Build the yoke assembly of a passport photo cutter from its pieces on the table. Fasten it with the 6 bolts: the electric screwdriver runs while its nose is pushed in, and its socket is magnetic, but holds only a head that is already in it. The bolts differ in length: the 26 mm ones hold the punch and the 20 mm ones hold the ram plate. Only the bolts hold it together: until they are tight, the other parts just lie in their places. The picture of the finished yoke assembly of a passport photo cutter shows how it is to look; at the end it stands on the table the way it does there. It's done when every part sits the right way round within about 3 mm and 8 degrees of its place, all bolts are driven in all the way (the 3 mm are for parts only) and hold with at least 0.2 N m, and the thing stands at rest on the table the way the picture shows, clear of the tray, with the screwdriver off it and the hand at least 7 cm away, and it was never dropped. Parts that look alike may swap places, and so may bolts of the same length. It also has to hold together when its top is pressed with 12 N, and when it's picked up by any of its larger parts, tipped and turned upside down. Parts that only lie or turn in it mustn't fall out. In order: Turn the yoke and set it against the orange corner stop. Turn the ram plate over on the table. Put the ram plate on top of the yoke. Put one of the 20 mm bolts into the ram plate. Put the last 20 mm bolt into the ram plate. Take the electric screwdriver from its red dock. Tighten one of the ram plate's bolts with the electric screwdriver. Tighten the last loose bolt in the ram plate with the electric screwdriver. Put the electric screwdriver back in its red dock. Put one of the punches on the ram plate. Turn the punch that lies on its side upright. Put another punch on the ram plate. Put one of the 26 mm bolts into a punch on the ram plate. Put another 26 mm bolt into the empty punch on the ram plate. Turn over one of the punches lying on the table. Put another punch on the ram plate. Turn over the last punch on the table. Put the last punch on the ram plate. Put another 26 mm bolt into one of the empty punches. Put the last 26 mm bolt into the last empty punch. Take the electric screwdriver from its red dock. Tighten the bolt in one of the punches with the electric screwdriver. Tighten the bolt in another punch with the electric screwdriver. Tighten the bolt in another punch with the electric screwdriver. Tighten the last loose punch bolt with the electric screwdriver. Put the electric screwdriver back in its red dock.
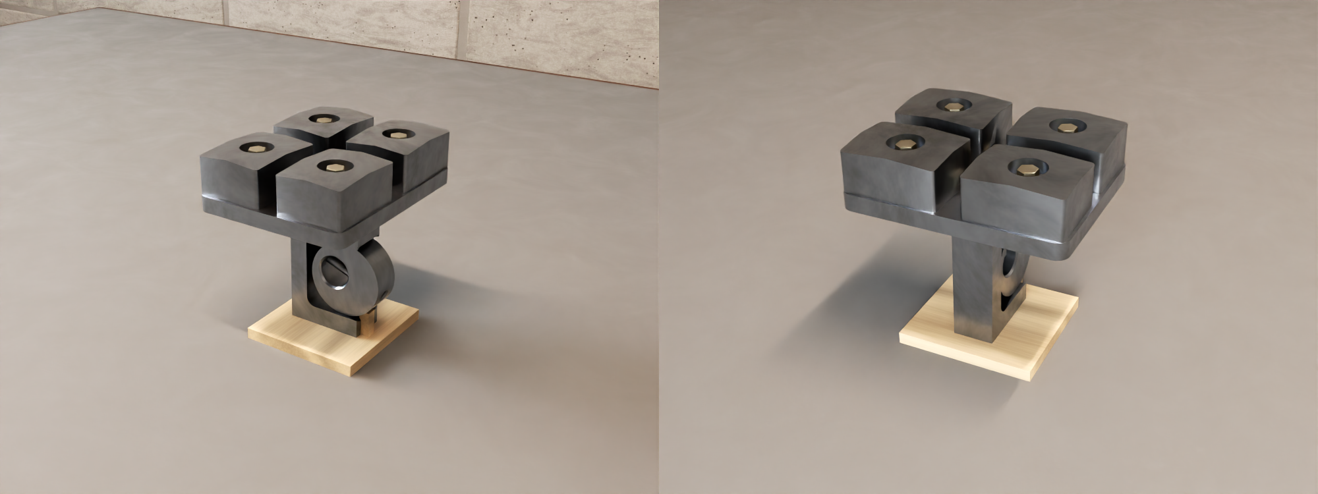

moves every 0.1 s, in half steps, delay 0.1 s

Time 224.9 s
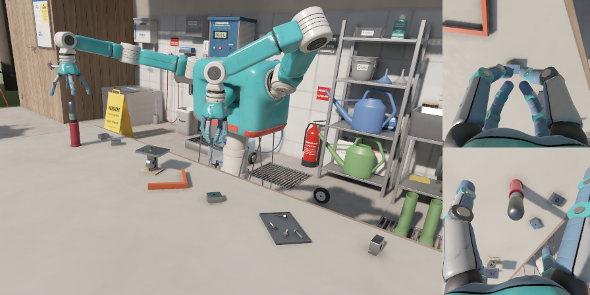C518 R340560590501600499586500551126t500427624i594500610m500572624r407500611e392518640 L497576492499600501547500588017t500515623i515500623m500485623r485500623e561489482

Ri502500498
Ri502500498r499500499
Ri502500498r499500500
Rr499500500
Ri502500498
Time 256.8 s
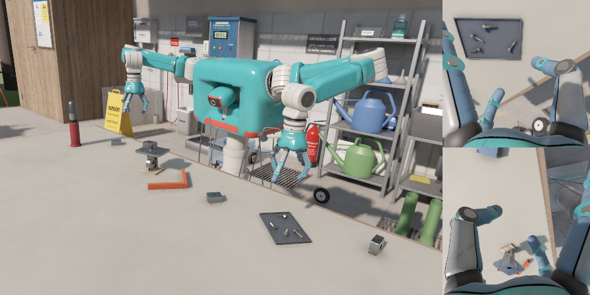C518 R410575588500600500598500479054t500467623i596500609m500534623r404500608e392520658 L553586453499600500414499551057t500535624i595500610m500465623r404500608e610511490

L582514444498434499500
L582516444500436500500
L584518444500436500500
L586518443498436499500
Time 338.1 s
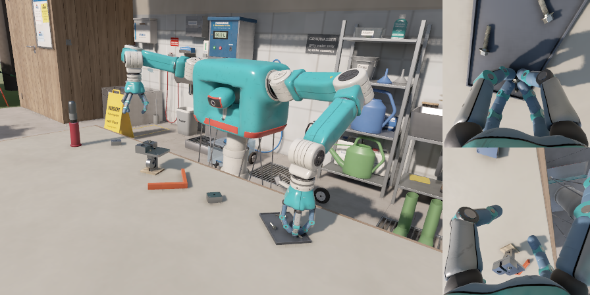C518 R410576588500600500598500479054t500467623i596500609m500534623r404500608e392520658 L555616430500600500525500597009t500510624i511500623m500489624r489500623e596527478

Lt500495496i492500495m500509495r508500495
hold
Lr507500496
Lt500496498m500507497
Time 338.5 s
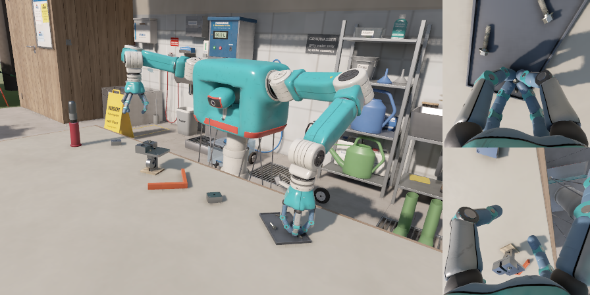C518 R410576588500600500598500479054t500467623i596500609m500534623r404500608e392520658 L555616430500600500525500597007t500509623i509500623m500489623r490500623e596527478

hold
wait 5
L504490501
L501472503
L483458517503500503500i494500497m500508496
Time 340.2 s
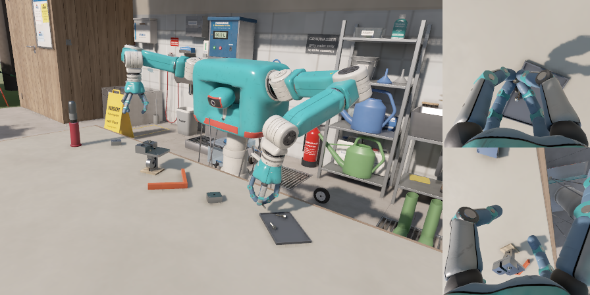C518 R410575587500600500598500479054t500467623i596500609m500534623r404500608e392520658 L530604450486598518524486596007t500509623i510500623m500490623r490500623e594524477

L422478562517498511500
L423478560516498513500
L422478562516498513500
L423478560517498511500e462510487
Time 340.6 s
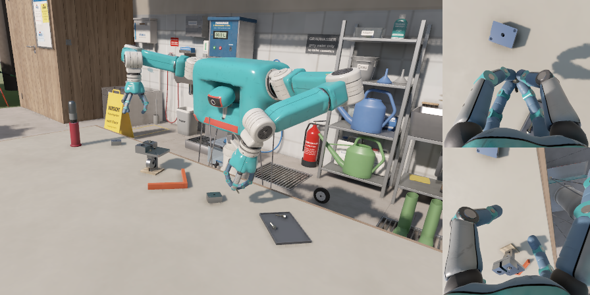C518 R410576587500600500598500479054t500467623i596500609m500534623r404500608e392520658 L513600464478593529524476594007t500509623i510500623m500490623r490500623e588526474

L425478561517498511500
L425478561516498513500
L425478561516498513500
L425478561517498511500
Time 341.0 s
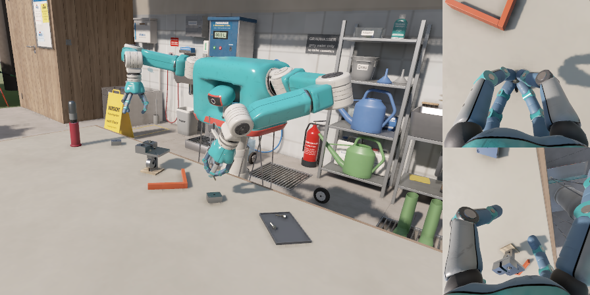C518 R410576588500600500598500479054t500467623i596500609m500534623r404500608e392519658 L496596477470586540525467591007t500509623i510500623m500490623r490500623e580529472

L424478563517498511500e452514492
L426480564517498511500
L427480562517498511500
L426476559516498513500
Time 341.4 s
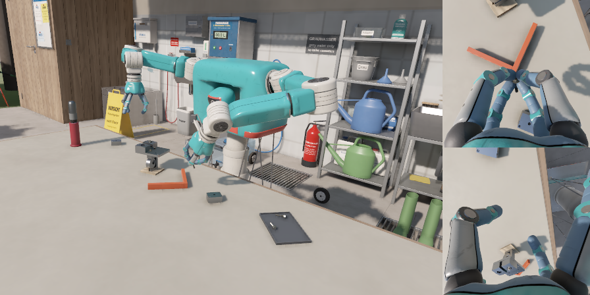C518 R410576588500600500598500479054t500467623i596500609m500534623r404500608e392521658 L479592491462578550527457586007t500509623i510500623m500490623r490500623e569533470

L426476559516498513500
L424476558517498511500
L425478557517498511500e440522507
L426478559517498511500
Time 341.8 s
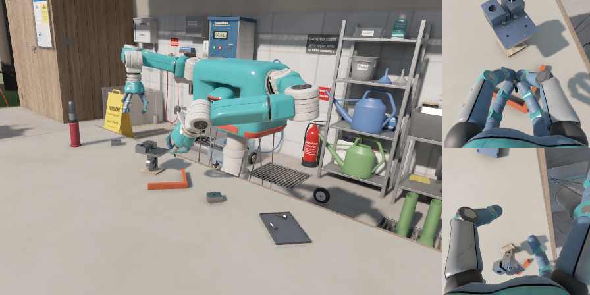C518 R410575587500600500598500479054t500467623i596500609m500534623r404500608e392520658 L462587503455567559530449581007t500509623i510500623m500490623r490500623e557538470

L424480563516498513500r506499497
L424480565516498513500r506499497
L424478563517498511500r506499497
L429480561517498511500r506499497e437524525
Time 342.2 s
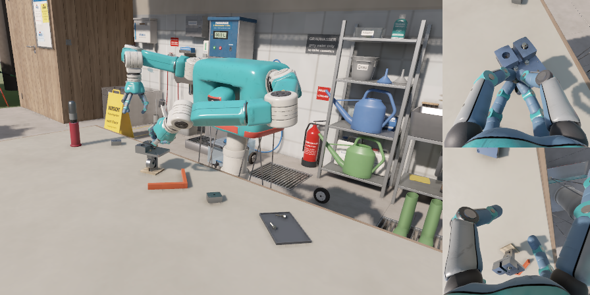C518 R410576587500600500598500479054t500467623i596500609m500534623r404500608e392520658 L445584517449555566534442574006t500509623i510500623m500490623r490500623e543544473

L435484556515500510500r506499497
L455498538510500506500i493499497r506499497
L479516520505498504500i493499497r506499497
L496516505r506499497
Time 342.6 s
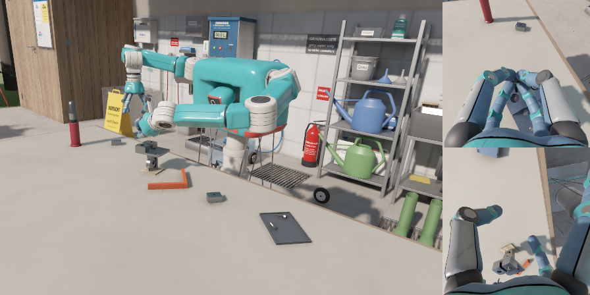C518 R410576588500600500598500479054t500467623i596500609m500534623r404500608e392520658 L431581528446545572537436568006t500509623i510500623m500490623r490500623e530549478

Li493499496r506499497
Li493499496r506499497
L501498503i493499496r506499497
Li494499497r506499497
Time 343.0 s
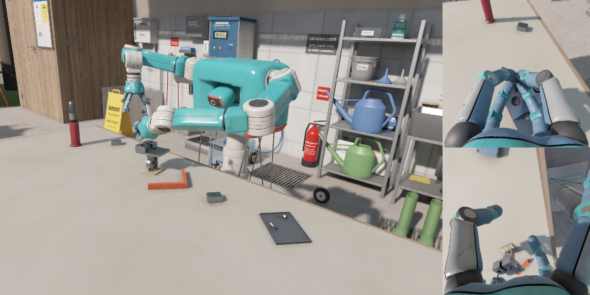C518 R410575587500600500598500479054t500467623i596500609m500534623r404500608e392520658 L430584528445544571537437568006t500509623i509500623m500490623r490500623e530551479

Li494499497r506499497
Li494499497r506499497
Li493499497r506499497
Li493499497r506499497
Li493499497r506499497
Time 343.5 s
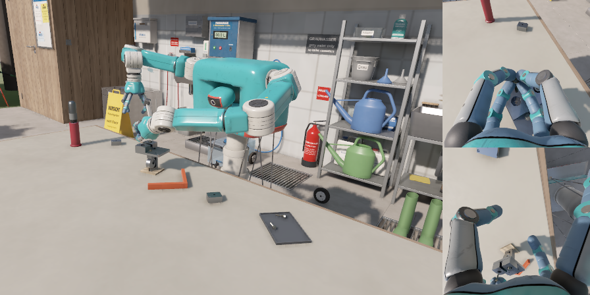C518 R410576587500600500598500479054t500467623i596500609m500534623r404500608e392520658 L430584528445544571537437568006t500509623i510500623m500490623r490500623e530552479

Li493499496r506499497
Li493499496r506499497
Li493499496r506499497
Li494499497r506499497
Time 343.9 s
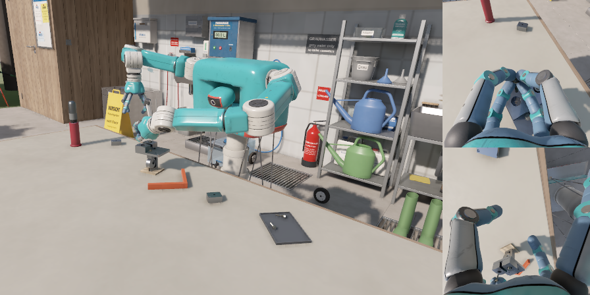C518 R410576587500600500598500479054t500467623i596500609m500534623r404500608e392520658 L430584528445544571537437568006t500509623i509500623m500490623r490500623e530552479

Li494499497r506499497
Li493499497r506499497
Li493499497r506499497
Li493499496r506499497
Li493499496r506499497
Li493499496r506499497
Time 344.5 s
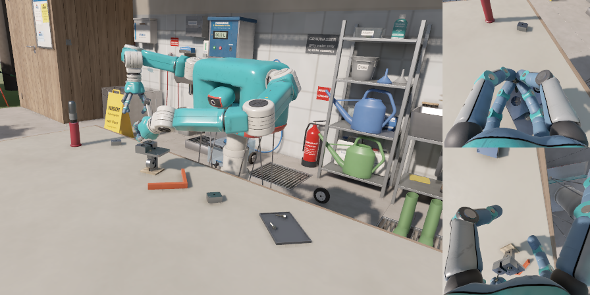C518 R410576587500600500598500479054t500467623i596500609m500534623r404500608e392520658 L430584528445544571537437568006t500509623i509500623m500490623r490500623e530552479

L503496499497500497500i494499497r506499497
L503500497490500492500i494499497r506499497
L503502497487500491500i494499497r506499497
L503504497t500497498i493499496m501508495r506499496
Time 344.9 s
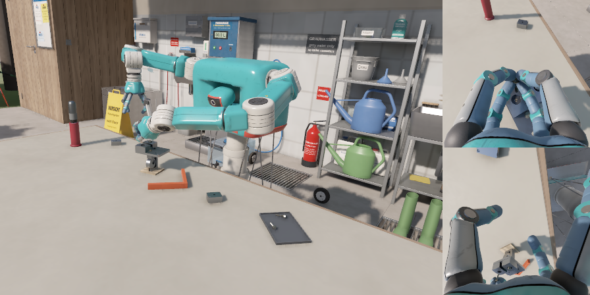C518 R410576587500600500598500479054t500467623i596500609m500534623r404500608e392520658 L430584528446547570536438570006t500509623i509500623m500490623r490500623e529549478

L506504496i493499496r506499496
L506506496i493499497r506499497
L503502497i494499497r506499497
L503502499i494499497r506499498
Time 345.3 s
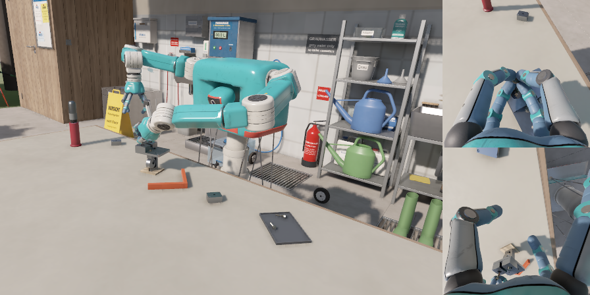C518 R410576587500600500598500479054t500467623i596500609m500534623r404500608e392520658 L431586527448551568534439572006t500509623i509500623m500490622r490500622e529548478

L503504499i493499496r506499497
Li493499496r506499497
L500500500i493499496r506499497
Li494499497m500507496r506499497
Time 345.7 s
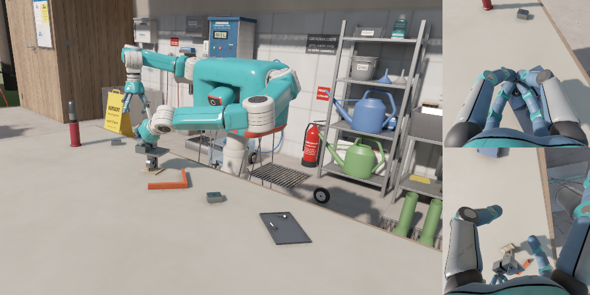C518 R410576587500600500598500479054t500467623i596500609m500534623r404500608e392520658 L431587526448551568534439572006t500510623i509500622m500490622r490500622e530549478

Li494499497r506499497
Li493499497r506499497
Li493499497
Li493499497
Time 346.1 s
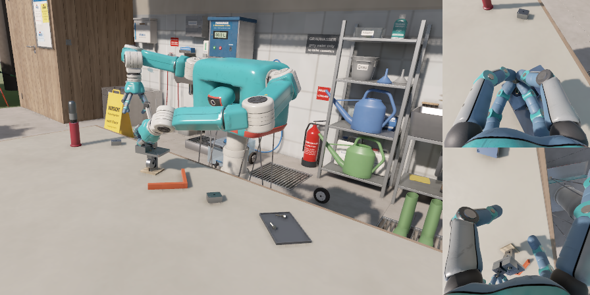C518 R410576587500600500598500479054t500467623i596500609m500534623r404500608e392520658 L431588526448551568534439572007t500509623i509500623m500490622r490500622e530549478

Li493499496r506499497
Li493499496r506499497
Li493499496r506499497
L501498503i493499497
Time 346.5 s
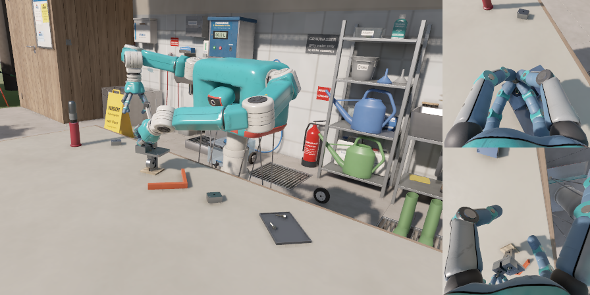C518 R410576587500600500598500479054t500467623i596500609m500534623r404500608e392520658 L431588526448551568534439572007t500509622i509500622m500490622r490500622e530549478

L501500503i493499497r506499497
L501502503i493499497m501507497r506499497
L502500501i493499496r506499497
L502500501i493499496r506499497
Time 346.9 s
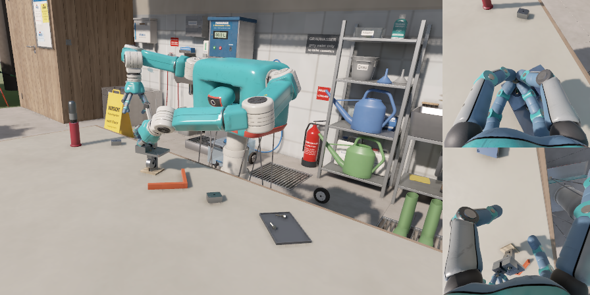C518 R410576587500600500598500479054t500467623i596500609m500534623r404500608e392520658 L431588527448551568534439572007t500509622i509500623m500490622r490500622e529550478

Li493499496r506499497
L502496501r506499497
Lr506499497
Lr506499497
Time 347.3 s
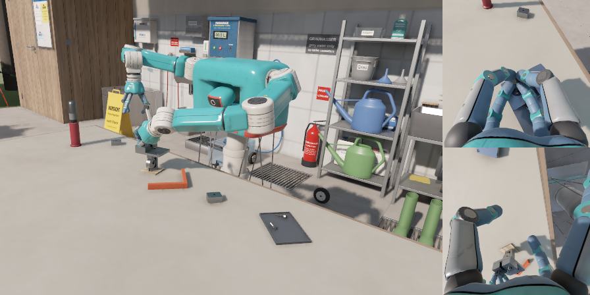C518 R410576587500600500598500479054t500467623i596500609m500534623r404500608e392520658 L431589526448551568534439572007t500509622i509500622m500490623r490500622e530550478

Lr506499497
Li494499497m501507497r505499498
Lt500497499i494499497r505499498
L502498501i494499497r505499498
L505498498m501506497r505499498
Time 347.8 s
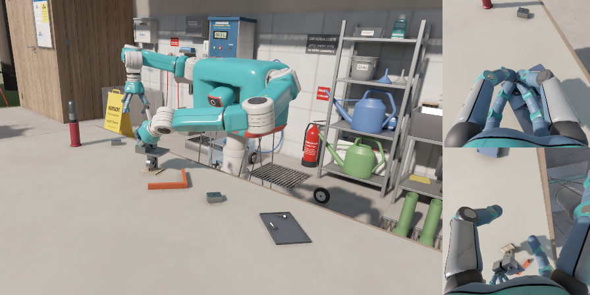C518 R410576587500600500598500479054t500467623i596500609m500534623r404500608e392520658 L431589526448551568534439572007t500510623i509500622m500490623r490500623e530550478

L506498496i495499498r505499498
L506496496i495499498
L506496496i495499497r505499497
L506496496i495499497r505499497
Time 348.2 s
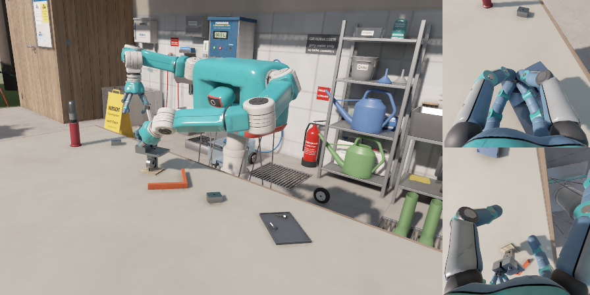C518 R410576587500600500598500479054t500467623i596500609m500534623r404500608e392520658 L432589526448551568534439572005t500509623i509500622m500491622r491500623e530550478

L505496498t500497498i496500498m500504498
L504496500
L503496499t500498499i497500499r504500498
hold
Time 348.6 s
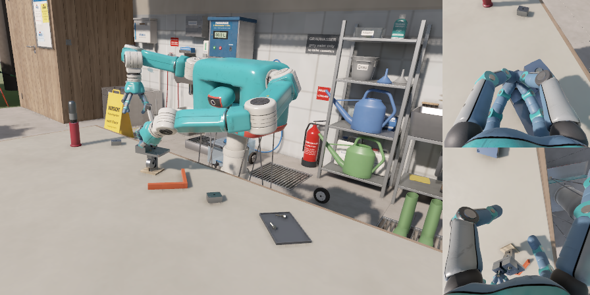C518 R410576587500600500598500479054t500467623i596500609m500534623r404500608e392520658 L433589525448551568534439572002t500507621i506500621m500492622r492500622e531550478

hold
hold
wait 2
Lt500502500i501500500m500499500r500500499
Lt500506501i506500501m500495501r495500501
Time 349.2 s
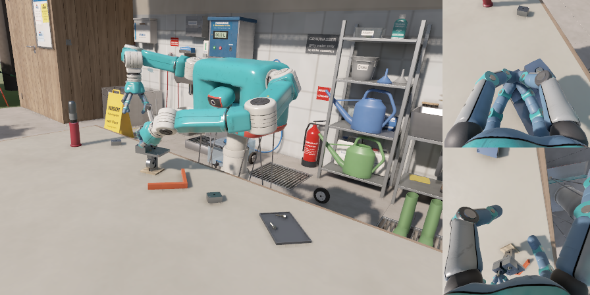C518 R410576587500600500598500479054t500467623i596500609m500534623r404500608e392520658 L433589525448551568534439572001t500507621i506500621m500493621r492500621e531550478

Lt500508502i509500502m500492502r493500502
Lr493500502
Lt500504501
L502496501
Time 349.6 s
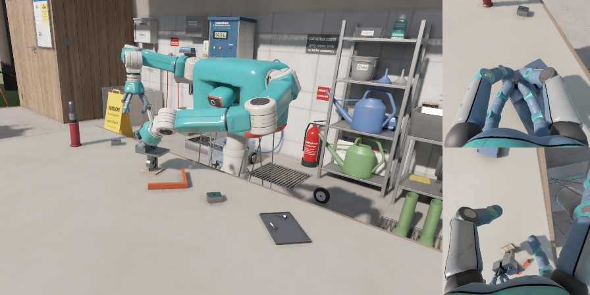C518 R410576587500600500598500479054t500467623i596500609m500534623r404500608e392520658 L433589525448551568534439572015t500514623i514500623m500486623r486500623e531550478

L504494500
L506494496
L507492492
L508488490
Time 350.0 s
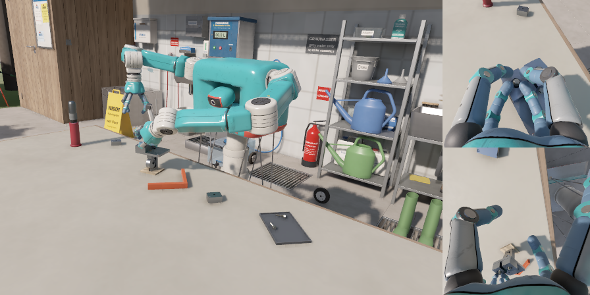C518 R410576587500600500598500479054t500467623i596500609m500534623r404500608e392520658 L433589524448551568534439572017t500515623i515500623m500485623r485500623e532550477

L507480492
L507470494
L505464498
L503468499
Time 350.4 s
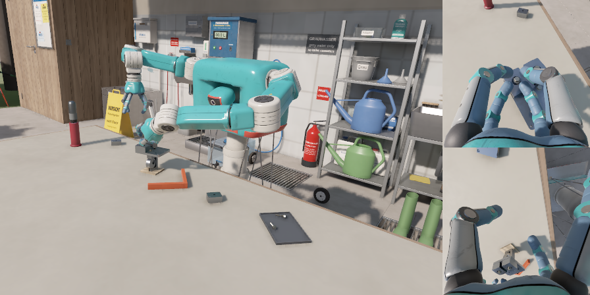C518 R410576587500600500598500479054t500467623i596500609m500534623r404500608e392520658 L435584522448551568534439572017t500515623i515500623m500485623r485500623e534548476

L503480499
hold
hold
hold
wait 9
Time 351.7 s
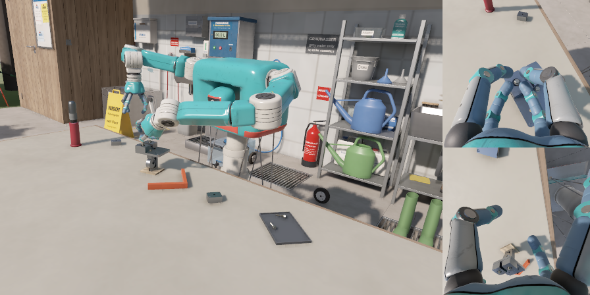C518 R410576587500600500598500479054t500467623i596500609m500534623r404500608e392520658 L435581522448551568534439572017t500515623i515500623m500485623r485500623e534546476

hold
hold
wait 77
R499492502t500498500m500501500 L502492501498500499500
R499478504500498500500 L507478498496500499500
